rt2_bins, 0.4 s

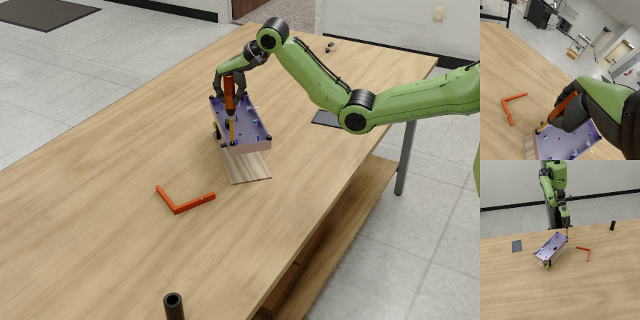R 714 -241 297, 7 1 -100, 97 -23 7, 20, tips 15 30 124, 23 64 125, 7 67 125, -10 43 56. Base. Camera 384 894 937, 21 -79 -58, -97 -24 -4

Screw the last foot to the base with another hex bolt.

0 128 131 129 127 127 130 240 127 128 128 128 128 128 128 128 128 128 128 128 128 128 128
